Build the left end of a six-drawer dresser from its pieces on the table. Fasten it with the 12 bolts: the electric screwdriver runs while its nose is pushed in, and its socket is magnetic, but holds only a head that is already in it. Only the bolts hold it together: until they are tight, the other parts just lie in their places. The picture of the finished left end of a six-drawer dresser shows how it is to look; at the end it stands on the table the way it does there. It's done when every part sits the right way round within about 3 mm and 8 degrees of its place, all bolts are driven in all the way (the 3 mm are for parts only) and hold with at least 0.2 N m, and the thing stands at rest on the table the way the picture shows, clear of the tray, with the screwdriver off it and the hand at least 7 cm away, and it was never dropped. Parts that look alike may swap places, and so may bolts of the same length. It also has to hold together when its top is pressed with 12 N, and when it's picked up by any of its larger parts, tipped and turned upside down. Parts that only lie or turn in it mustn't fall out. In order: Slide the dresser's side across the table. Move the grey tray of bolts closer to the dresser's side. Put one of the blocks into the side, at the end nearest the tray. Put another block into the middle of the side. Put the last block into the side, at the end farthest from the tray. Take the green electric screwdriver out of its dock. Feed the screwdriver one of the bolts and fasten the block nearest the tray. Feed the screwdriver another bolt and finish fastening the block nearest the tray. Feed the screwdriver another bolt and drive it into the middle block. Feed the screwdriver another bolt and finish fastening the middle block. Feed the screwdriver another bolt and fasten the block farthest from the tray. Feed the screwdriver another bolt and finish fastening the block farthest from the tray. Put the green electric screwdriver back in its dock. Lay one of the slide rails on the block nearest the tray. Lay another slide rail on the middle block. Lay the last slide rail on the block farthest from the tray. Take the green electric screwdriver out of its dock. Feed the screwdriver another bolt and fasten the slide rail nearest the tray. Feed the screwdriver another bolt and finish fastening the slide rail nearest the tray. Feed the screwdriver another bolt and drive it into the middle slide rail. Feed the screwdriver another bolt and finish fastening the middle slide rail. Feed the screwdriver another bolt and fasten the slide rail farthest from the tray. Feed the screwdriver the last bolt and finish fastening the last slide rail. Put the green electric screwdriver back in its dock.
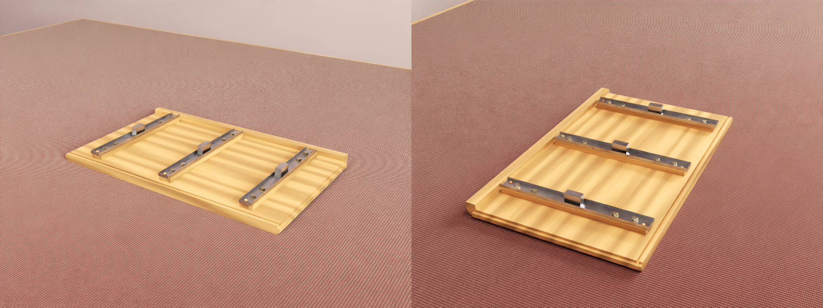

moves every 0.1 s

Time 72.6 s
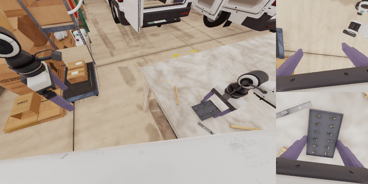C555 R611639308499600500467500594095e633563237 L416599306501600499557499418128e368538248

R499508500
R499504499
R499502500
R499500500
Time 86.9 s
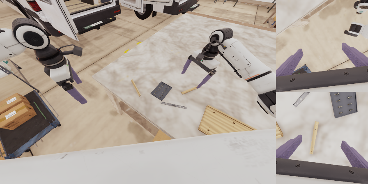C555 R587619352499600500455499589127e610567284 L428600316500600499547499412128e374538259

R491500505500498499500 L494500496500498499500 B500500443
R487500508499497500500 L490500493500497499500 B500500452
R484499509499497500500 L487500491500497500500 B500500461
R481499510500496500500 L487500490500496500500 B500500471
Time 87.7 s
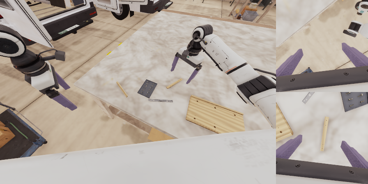C555 R571619360499600500445500584127e600566292 L417600307501600499556499417128e369539250

R491500505 L494500495500498500500
R497500502500499500500
R499500501 L499500499
hold
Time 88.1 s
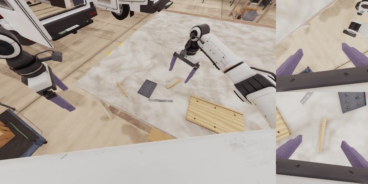C555 R569619361499600500444500583127e598566293 L416600306501600499557499418128e368539248

hold
hold
R500500500
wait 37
R500502500500500500460
R501507500500500500460
R502516501500500500460
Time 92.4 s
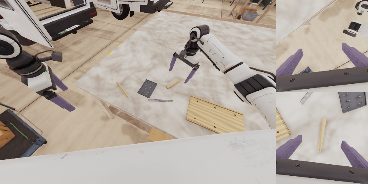C555 R570620362499600500444500583127e598566293 L416600306501600499557499418128e368539248

R503525501
R503530501
R503530502500500500460
R503526502500500500460
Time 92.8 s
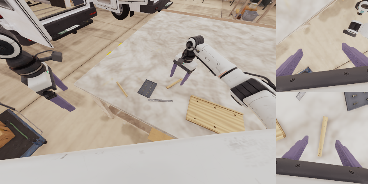C555 R571633362499600499444500583087e597570292 L416600306501600499557499418128e368539248

R502518501501501500460
R501513500501500500460
R501510501500500500461
R500507501
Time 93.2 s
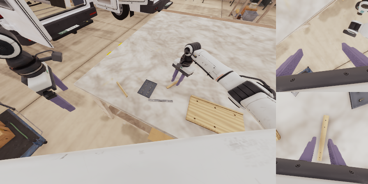C555 R572640363499600499445500583030e596572291 L416600306501600499557499418128e368539248

R500504501
R501503500
hold
hold
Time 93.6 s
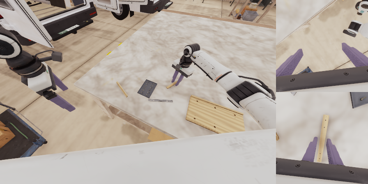C555 R572641363499600500445500583030e596572291 L416600306501600499557499418128e368539248

R500500500500500500470
hold
hold
hold
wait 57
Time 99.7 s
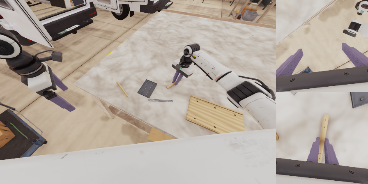C555 R572641363499600500445500583015e596572291 L416600306501600499557499418128e368539248

R500499500 L501501502500502500500
R499497500 L503503505500506500500
R499492500 L506506512500512500500
R500487500 L510509519500518500500
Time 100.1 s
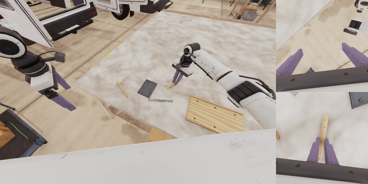C555 R571639363499600500445500583015e596572291 L417601309501600499549499413128e369539251

R501480501 L514512526500524500500
R501473501 L516515531500529500500
R500469501 L518515532501532500500
R500466502e501490504 L519513532501532500500
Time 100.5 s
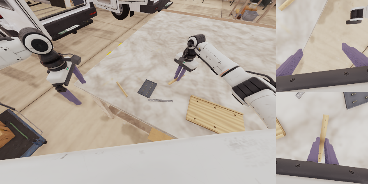C555 R572628363499600500444500583015e598568293 L425607322500600498508498400128e377542263

R501468501 L521512532501532500500e523503530
R499474499 L524513532501532500500
R499481499 L526513531501532500500
R500487499 L528514530501532500500
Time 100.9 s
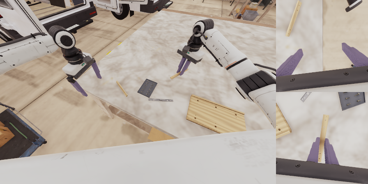C555 R572614363499600500445500583015e598563294 L436612336500600498459498409128e388543277

R500494499 L526513526501529500500
L522510522501524500500
L516507516502518500500
L510505510502512500500e511499506
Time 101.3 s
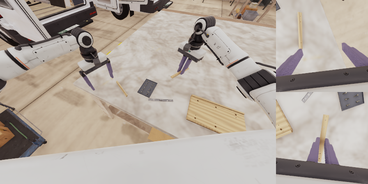C555 R572613363499600500445500583015e598562295 L446616345499600499428498431128e400545285

L505503505501506500500
hold
hold
hold
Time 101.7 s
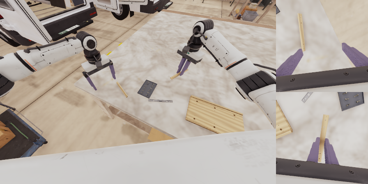C555 R572615363499600499445500583015e598563294 L448620346499600499424499435128e401547286

hold
hold
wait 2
L501500500 B500500497
R506500497500501500500 L506500502500501500500 B500500484
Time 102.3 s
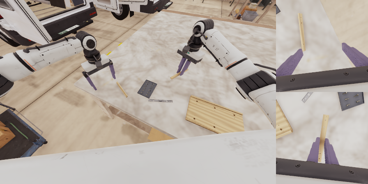C555 R572615363499600500445500583015e598563294 L448619346499600500424499435128e401547286

R518500491500503500500 L516500507500504500500 B500500466
R530501486500506501500e522506483 L527500510500506500500 B500500454
R529501486500506501500 L527499509500505500500 B500500452
R514500492 L514499504 B500500460
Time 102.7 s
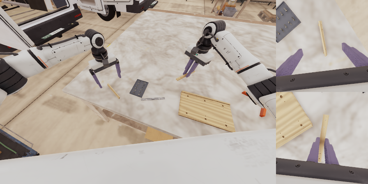C555 R582615358499600500451499587015e606564288 L457619350499600499420499440128e409547290

R495499502500499500500 L495500499500499500500 B500500476
R478499511500496499500 L479501494500496500500
R470499515500494499500 L473501491501495500500e475497488
R475500512500495499500 L478500491500496500500
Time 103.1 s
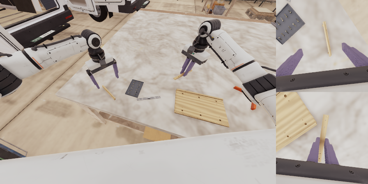C555 R575615361499600500446500584015e601564292 L451619348499600500423499436128e404547287

R488500506 L489499495500497500500
R496501502 L497500498
R499500501
L499500500
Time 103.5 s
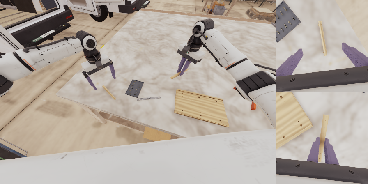C555 R571615363499600500445500583015e598564294 L448619346499600500425499434128e401547286

hold
hold
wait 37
L500501500500500500460
L501505497500500500460
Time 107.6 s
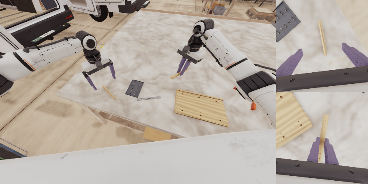C555 R572615363499600500445499583015e598564294 L448619346499600500425499434128e401547286

L503511494500500500460
L505519489500499500500
L508527484
L509530483500499500460
